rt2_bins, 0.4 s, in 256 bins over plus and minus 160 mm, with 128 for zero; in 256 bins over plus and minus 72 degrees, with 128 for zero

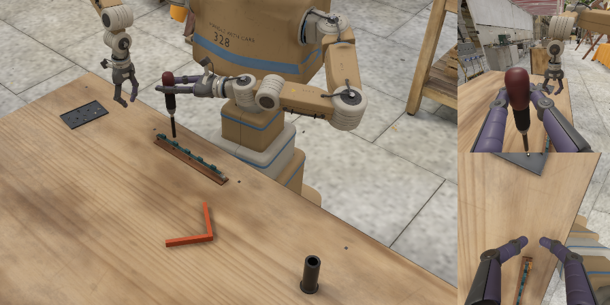R 332 -299 110, -1 -1 -100, -100 -1 1, 18, tips 0 -18 146, 0 17 147. L 394 -51 317, 14 -98 -14, -99 -14 0, 19, tips 0 -6 151, 0 -42 156. Base. Camera 1362 778 1178, -62 -41 -67, -54 84 -1

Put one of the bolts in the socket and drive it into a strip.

0 128 129 128 128 128 128 217 128 128 128 128 128 128 128 129 128 128 128 128 245 128 128 128 128 128 128 122 98 126
